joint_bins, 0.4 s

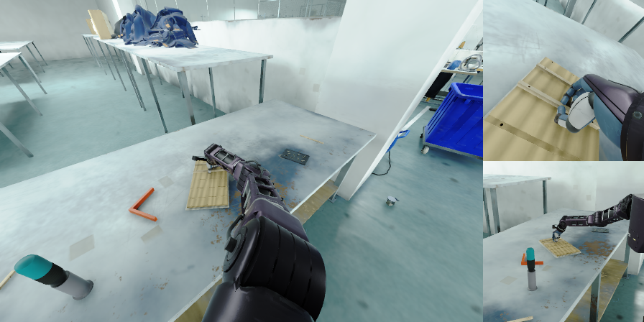R joints 24 59 -13 49 43 -52 51, 449 -630 17, 15 15 -98, 36 -93 -9, 0, tips 15 30 91, 16 45 91, 6 37 55, -8 35 49, -18 34 45. Torso joints 634. Base. Head -70 39. Camera 79 -84 606, 26 -73 -63, -94 -33 0

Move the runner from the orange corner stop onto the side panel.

112 130 130 144 113 138 149 0 128 128 128 128 128 128 128 128 128 128 128 128 128 128 128 128 128 128 128 128 128
